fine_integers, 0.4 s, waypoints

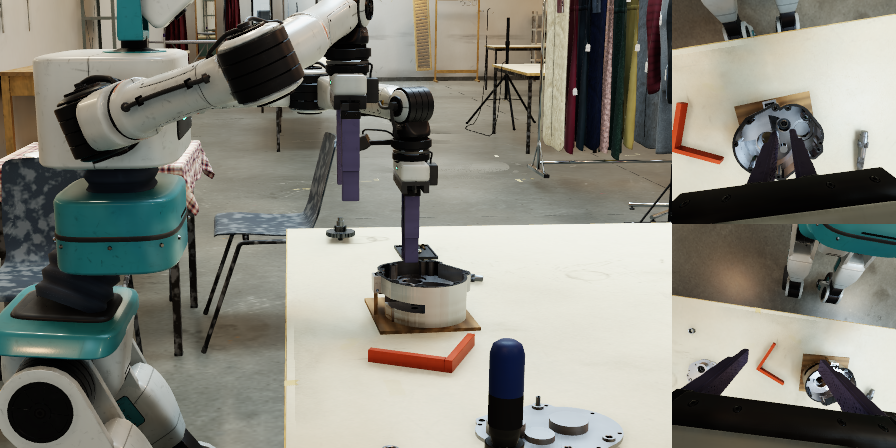R 402 -158 268, 0 0 -100, 0 100 0, 128. L 522 51 108, 0 0 -100, 0 100 0, 22. Base. Camera 318 -1601 519, 4 98 -21, 100 -5 -1
40156,-15834,26801,10,-31406,-54,12800,52223,5123,10767,24,-31404,-44,2157,0,0,0

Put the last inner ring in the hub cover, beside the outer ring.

40148,-15831,26806,19,-31400,-50,12800,52270,5189,13016,27,-31397,-28,2157,0,0,0
